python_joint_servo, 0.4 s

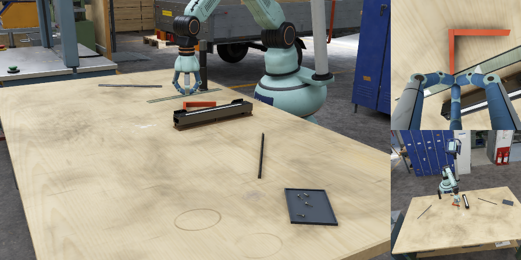R joints -18 28 89 -5 52 -104, 499 165 74, 1 0 -100, -57 82 0, 6, tips 0 -11 133, 8 5 133, -11 6 133. Torso joints 155. Base. Camera 1154 1549 489, -42 -84 -34, -89 45 -1
arm.servo_j([-0.316, 0.494, 1.552, -0.084, 0.909, -1.823])
arm.gripper.move(0.006)
arm.move_thumb(0.000, -0.011, 0.133)
arm.move_index(0.008, 0.005, 0.133)
arm.move_middle(-0.011, 0.006, 0.133)
torso.move(0.155)
base.move(0.000, 0.000, 0.000)

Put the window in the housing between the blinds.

arm.servo_j([-0.475, 0.496, 1.540, -0.111, 0.934, -1.658])
arm.gripper.move(0.000)
arm.move_thumb(0.000, -0.008, 0.131)
arm.move_index(0.007, 0.004, 0.132)
arm.move_middle(-0.007, 0.002, 0.129)
